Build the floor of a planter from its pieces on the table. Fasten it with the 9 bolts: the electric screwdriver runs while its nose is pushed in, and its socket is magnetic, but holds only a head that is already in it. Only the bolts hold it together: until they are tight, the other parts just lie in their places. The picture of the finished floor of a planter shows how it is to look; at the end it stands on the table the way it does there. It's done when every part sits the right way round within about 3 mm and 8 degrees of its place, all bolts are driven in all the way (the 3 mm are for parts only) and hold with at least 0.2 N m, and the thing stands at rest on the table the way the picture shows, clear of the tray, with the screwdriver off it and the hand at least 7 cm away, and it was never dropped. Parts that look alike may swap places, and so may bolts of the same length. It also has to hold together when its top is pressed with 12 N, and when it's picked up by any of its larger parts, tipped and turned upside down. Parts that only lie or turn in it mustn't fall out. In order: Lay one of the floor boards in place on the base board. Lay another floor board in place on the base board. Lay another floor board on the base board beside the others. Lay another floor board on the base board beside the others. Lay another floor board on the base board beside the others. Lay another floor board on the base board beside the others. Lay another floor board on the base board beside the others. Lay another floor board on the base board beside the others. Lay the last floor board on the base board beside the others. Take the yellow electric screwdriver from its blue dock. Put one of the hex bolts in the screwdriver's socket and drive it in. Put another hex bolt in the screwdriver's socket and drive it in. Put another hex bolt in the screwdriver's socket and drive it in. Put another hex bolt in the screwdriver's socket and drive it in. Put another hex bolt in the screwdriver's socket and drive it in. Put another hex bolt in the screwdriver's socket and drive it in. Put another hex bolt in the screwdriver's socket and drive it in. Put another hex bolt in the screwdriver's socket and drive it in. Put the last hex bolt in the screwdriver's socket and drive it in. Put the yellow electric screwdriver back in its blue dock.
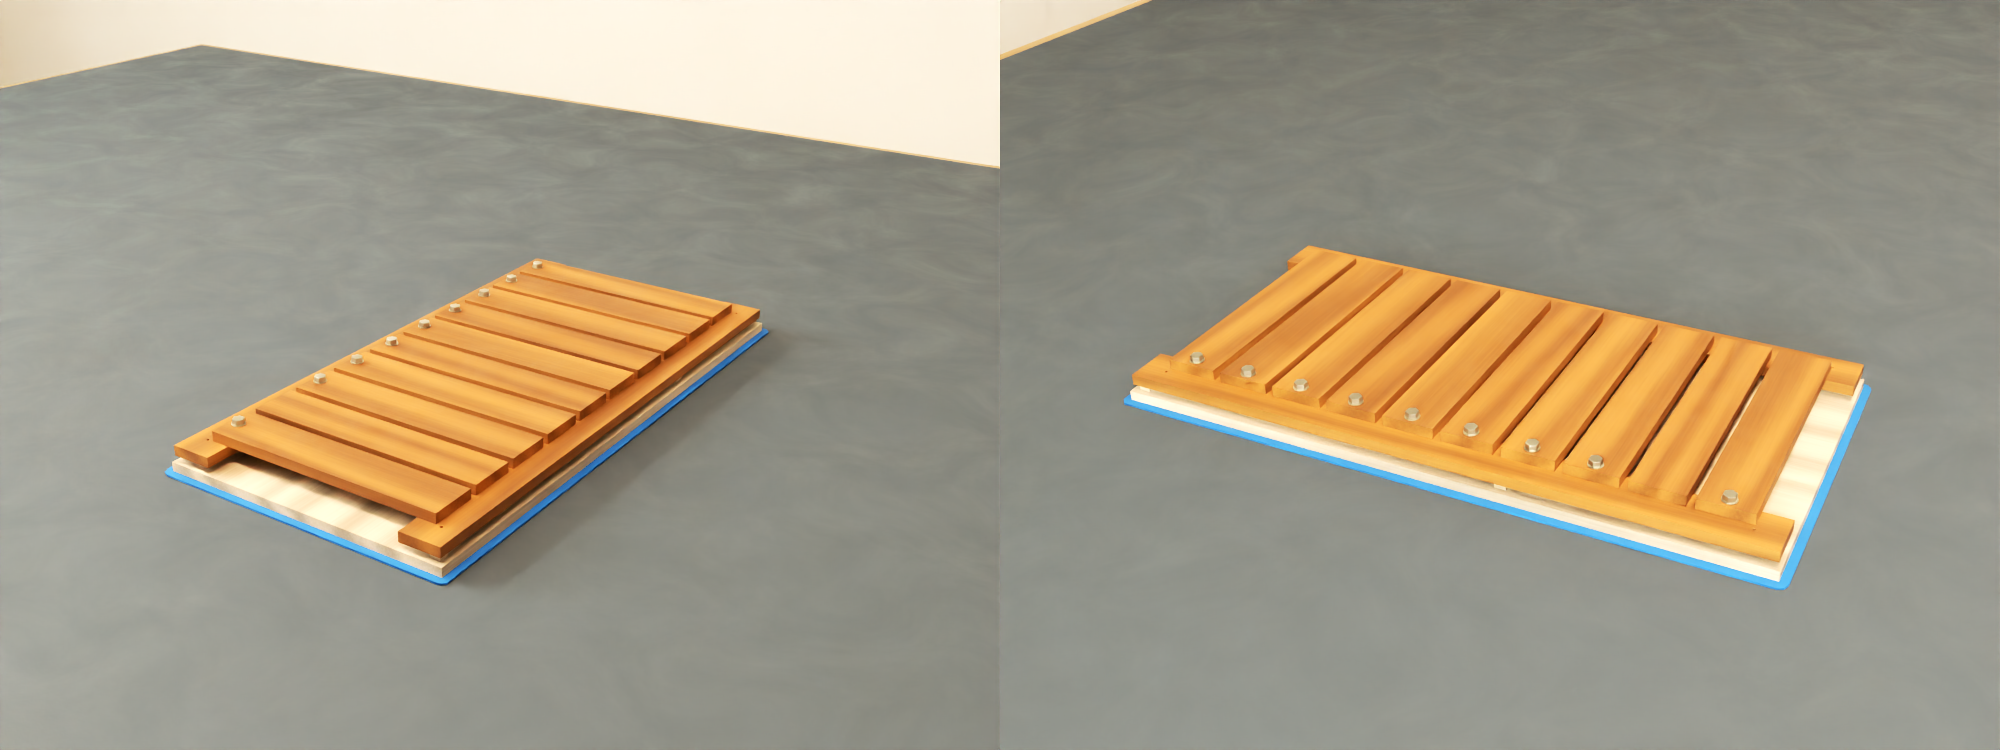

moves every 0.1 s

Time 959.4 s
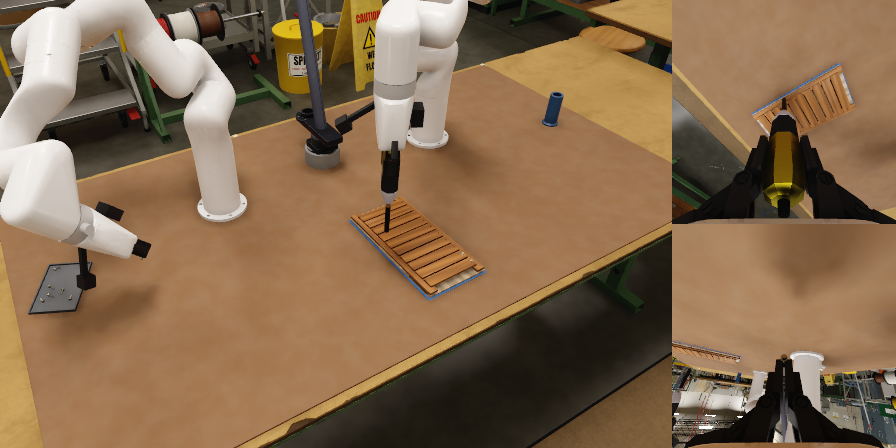C540 R398698458542576549414518547002e379602523 L518662479501600501498499600034e559600579

R555502494493467466500 L452492496500490500500
R555503499491468466500 L460492496500477500500
R554504501489470466500 L474493496500465501500
R554506502488470465500 L488497498500456501500
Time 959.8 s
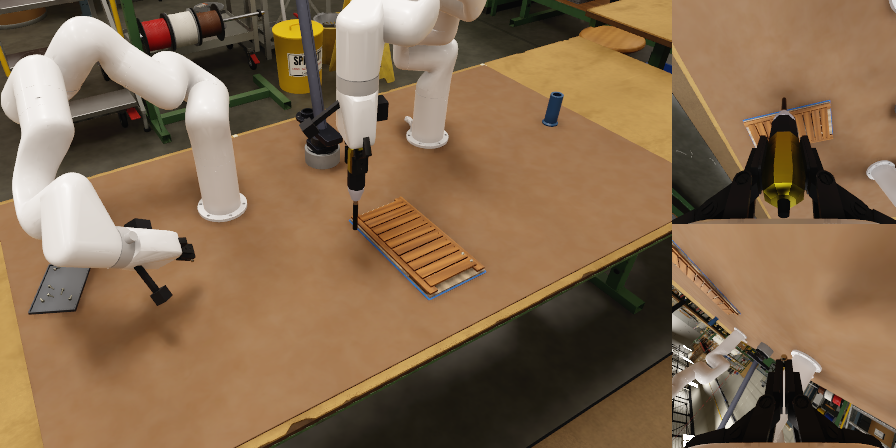C540 R422700457550560562423564501002e364618513 L504659478500600501460499592034e551606572

R554506503487470465500 L497498499499451500500
R551505503486472465500e491538470 L499498501500452500500
R551505505485474464500 L500498501500456500500
R552506506484476463500 L502499500500462500500
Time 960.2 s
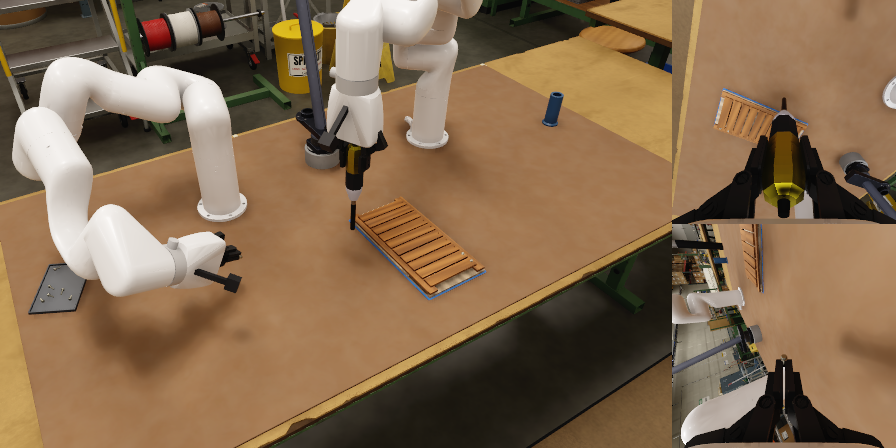C540 R443703459550547573472588462002e360635500 L504659478499600501412499547034e549605573

R553508506483478460500 L501499500500476500500
R553506505483480460500 L500498501500491500500
R551507505483482460500 L501499500
R551506505482484459500
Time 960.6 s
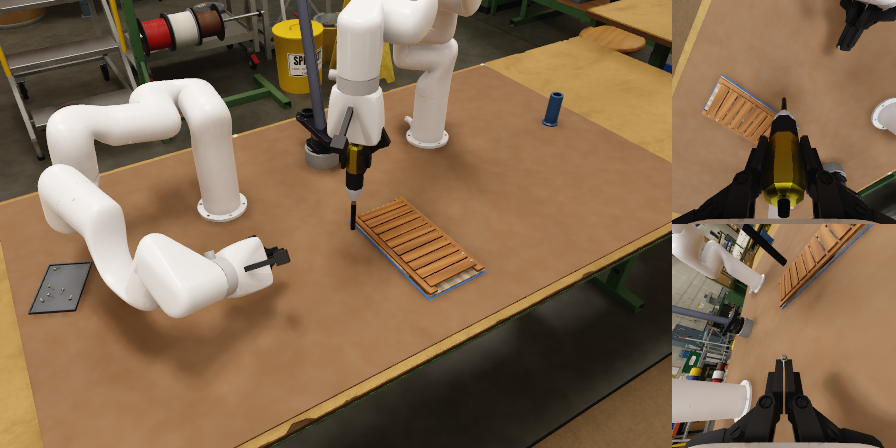C540 R466706462552535578537573443002e361657489 L504659478499600501406498534034e549605573

R550506504482486458500
R552505504482487457500e522546480
R551504506483489460500e524530480
R548504509484491464500e524512480
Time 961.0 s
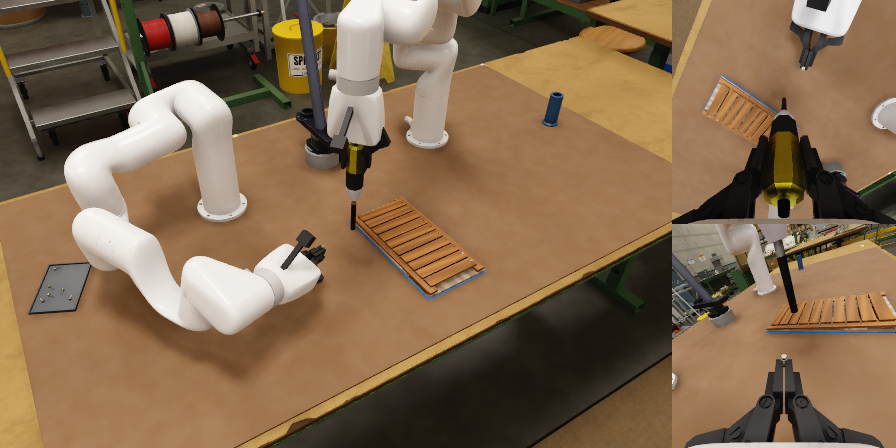C540 R487707464554522581578522442002e370676480 L504659478499600501406498534034e549605573

R540505515488495474500e517500485
R531505519493498484500
R521503522497500493500
R517501524
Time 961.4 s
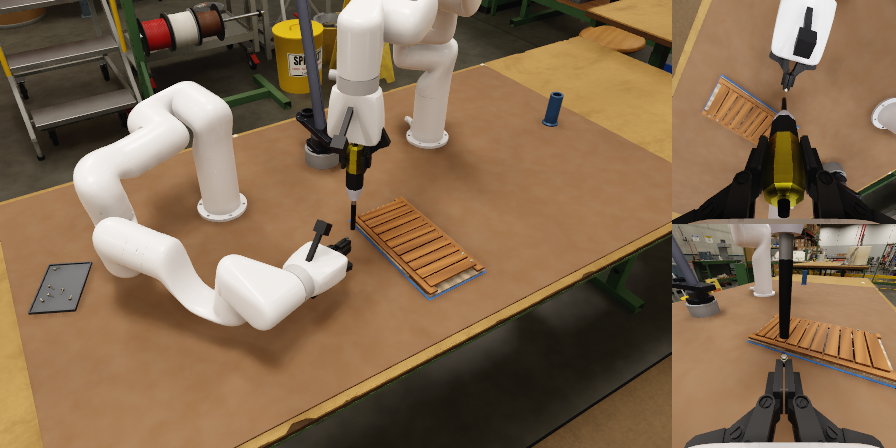C540 R499709473555517582583499445002e375678476 L504659478499600501406498534034e549605573

R510499516
R503500506
hold
hold
R500500501
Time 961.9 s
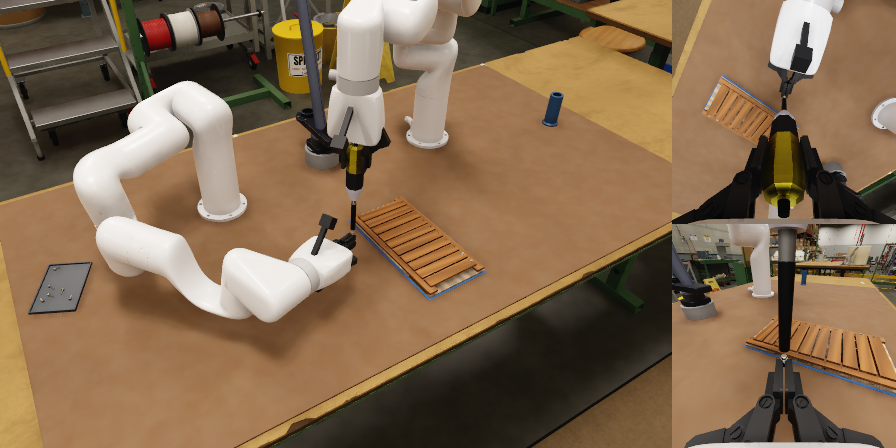C540 R501709476555518581583500444002e375678476 L504659478499600501406498534034e549605573

hold
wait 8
R501497500
R502494499
R501492500
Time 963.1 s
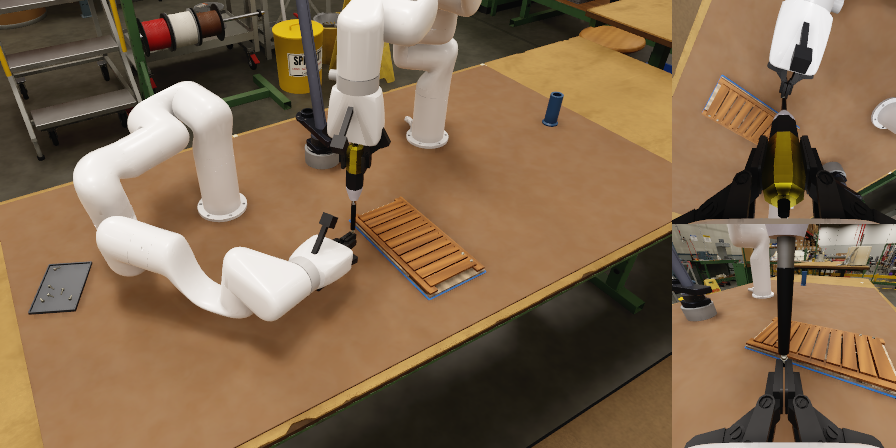C540 R502708476555518582583500444002e375678476 L504659478499600501406498534034e549605573

R500494500
R500496500
hold
hold
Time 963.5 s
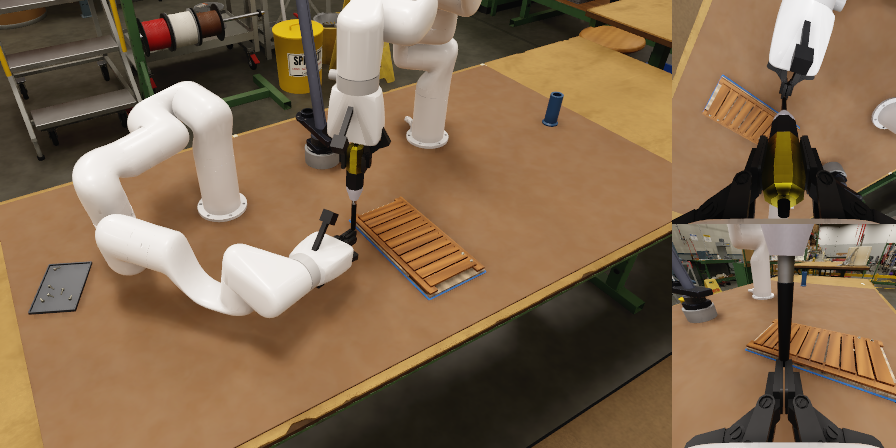C540 R502706476555518582583500444002e375677476 L504659478499600501406499534034e549605573

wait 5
R500499500
R500498500 L500499500500501500500
R500498501 L499499500500510500500
L499500500500520500500
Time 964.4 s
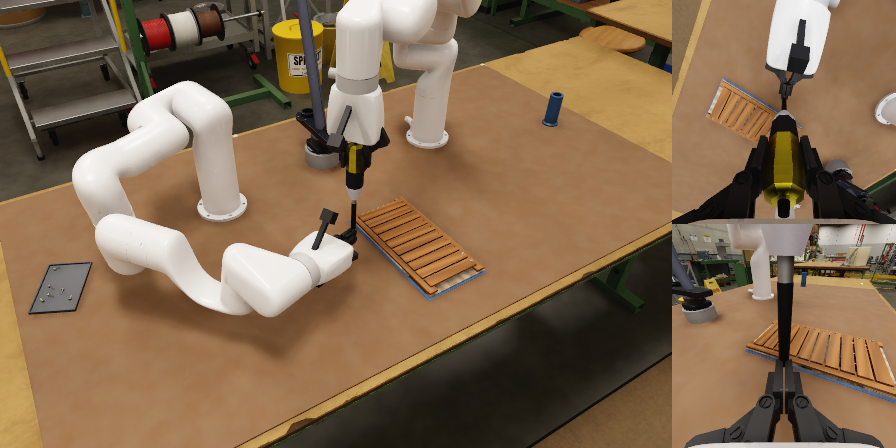C540 R502706476555518581583500444002e375677476 L504659478500600501410499543034e549605573

L499501499500526500500
R500500500 L499500499500527501500
L499500499500527501500
L499499500500527501500
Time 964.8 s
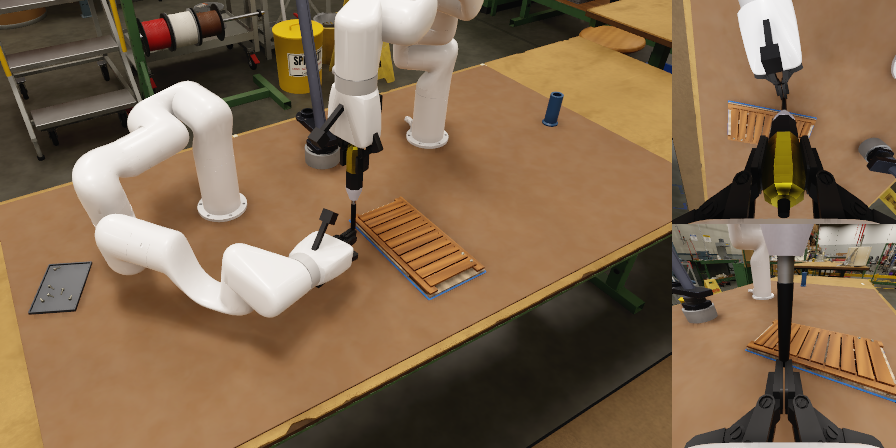C540 R501706476555518581583500444002e375677476 L503659478500600501433499574034e550606572

L499499500500527500500
L499500501500527500500
R500499500 L499500500500527500500
L499500500500528501500
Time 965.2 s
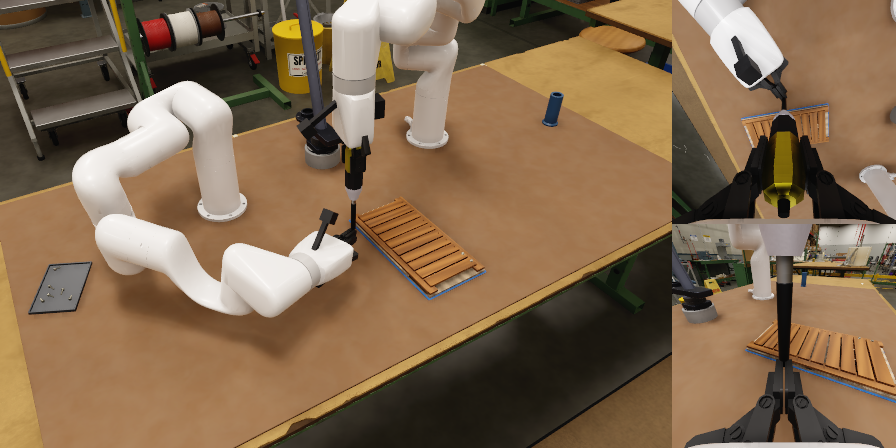C540 R501706476555518582583500444002e375677476 L503659478501600501468499595034e550606571

L499500500500527501500
L499500500500525501500
R501499501 L500500500500509500500
R501500501 L501500499500491501500
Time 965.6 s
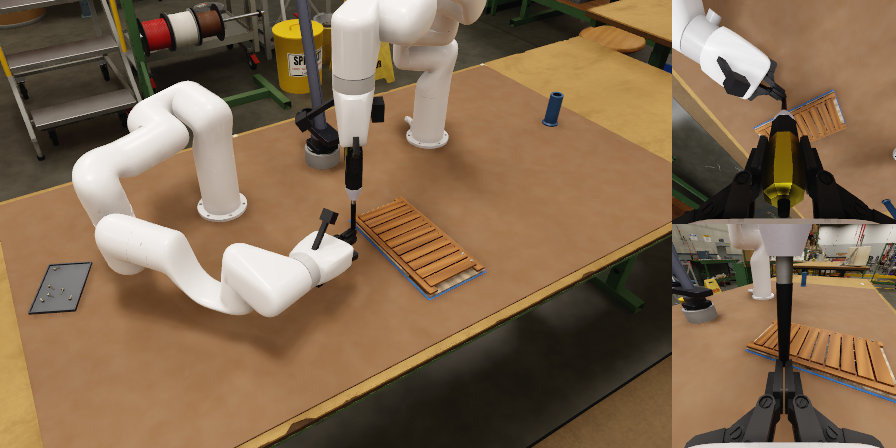C540 R502706476555518581583500444002e375677476 L503659478501600501493499600034e551606571

L501500499500488501500
hold
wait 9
R500500500
R500501499
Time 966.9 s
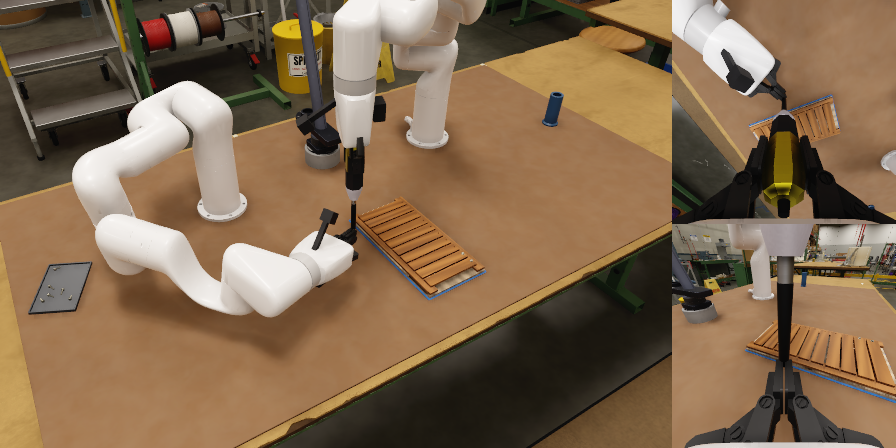C540 R502706476555518582583500444002e375677476 L503659478501600502482499598034e551606571

R500502499
hold
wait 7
R500499500
hold
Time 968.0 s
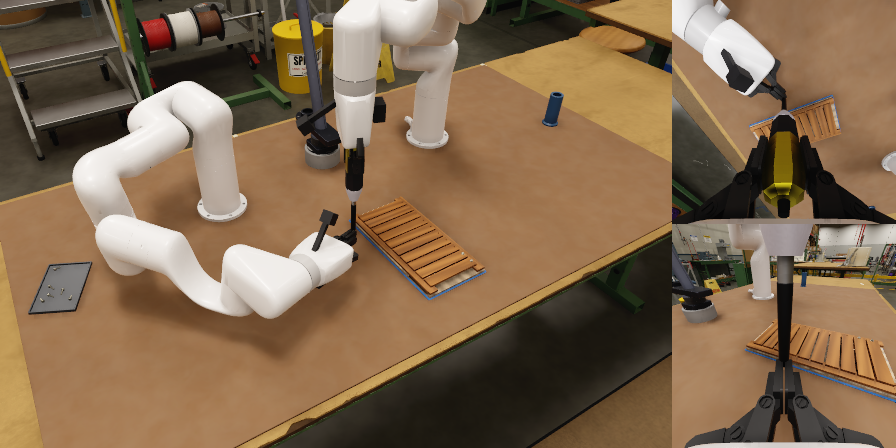C540 R502706476555518582583500444002e375677476 L503659478500600501482499598034e551606571

R500500500500500500514
R500501501500500500505
hold
hold
